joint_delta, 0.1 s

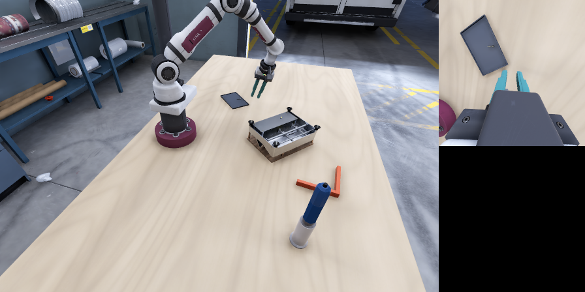R joints -42 45 90 1 62 -87, 276 330 68, -24 10 -96, 96 20 -22, 20. Camera 400 -648 591, -23 71 -66, 95 30 0

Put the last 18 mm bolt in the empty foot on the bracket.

R480495507488492434500
